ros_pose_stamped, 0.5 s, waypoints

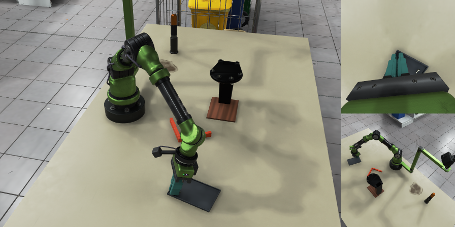R 302 -388 20, -21 -17 -96, -37 92 -8, 6. Camera 465 -1109 898, -19 77 -61, 97 23 -1
pose: {position: {x: 0.3018, y: -0.3877, z: 0.0201}, orientation: {x: 0.184, y: -0.973, z: 0.064, w: 0.122}}
gripper: {position: 0.0065}

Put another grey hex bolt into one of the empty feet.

pose: {position: {x: 0.3037, y: -0.3873, z: 0.0321}, orientation: {x: 0.183, y: -0.973, z: 0.064, w: 0.122}}
gripper: {position: 0.0054}
